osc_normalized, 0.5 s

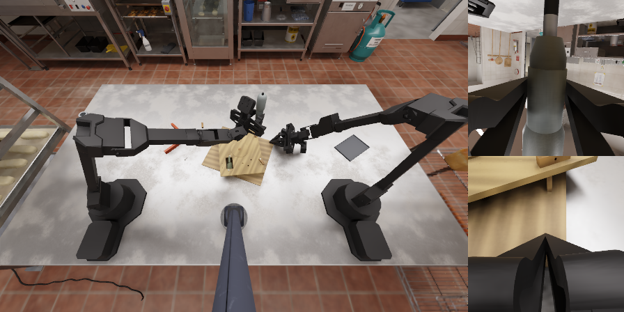R 350 -186 779, 19 72 -67, 97 -25 0, 0. L 380 -106 946, 75 -63 -20, 64 76 -1, 29. Head 0 60. Camera -93 0 1412, 50 0 -87, 0 -100 0

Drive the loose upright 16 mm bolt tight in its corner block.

[0.000, 0.000, 0.000, 0.000, 0.000, 0.000, 1.00, 0.020, 0.008, 0.089, 0.000, -0.006, 0.097, 0.42, 0.000, 0.000]
